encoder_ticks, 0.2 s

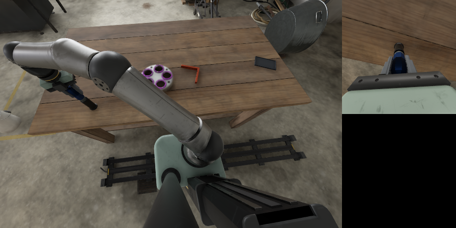R joints -54 50 13 53 -10 78 45, 383 578 142, 1 -1 -100, 34 -94 1, 33. Torso joints 403. Base. Camera -9 142 631, 40 -5 -91, -13 -99 0
1437,2620,2194,2655,1929,2932,2556,33,403,0,0,2048

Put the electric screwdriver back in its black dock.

1437,2620,2194,2657,1928,2926,2556,23,403,0,0,2048
